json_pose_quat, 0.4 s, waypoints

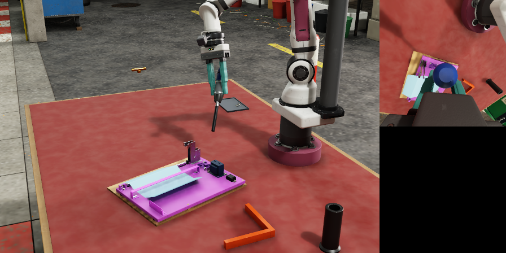R 239 -66 990, 2 32 -95, -60 76 25, 29. Camera 795 1218 1456, -31 -87 -38, -94 34 -2
{"arm": {"position": [0.239, -0.066, 0.990], "rotation": [0.060, -0.313, 0.935, 0.153], "gripper": 0.029}}

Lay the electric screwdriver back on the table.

{"arm": {"position": [0.209, -0.148, 0.955], "rotation": [0.269, -0.194, 0.931, 0.152], "gripper": 0.000}}
